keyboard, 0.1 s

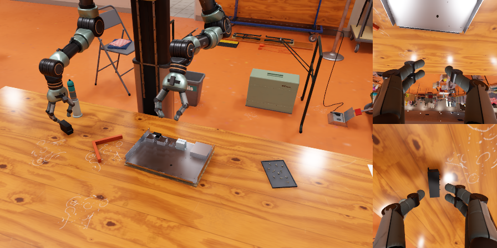R -546 746 1126, -2 100 -2, -67 -3 -74, 40, tips 0 -29 146, 12 28 146, -12 28 147. L -53 575 887, -18 82 -54, 95 -1 -33, 40, tips 0 29 145, 12 -28 147, -12 -28 146. Base. Camera 827, 1 57 82, 100 -2 0

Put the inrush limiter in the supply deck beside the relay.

R> d1 f8 s1
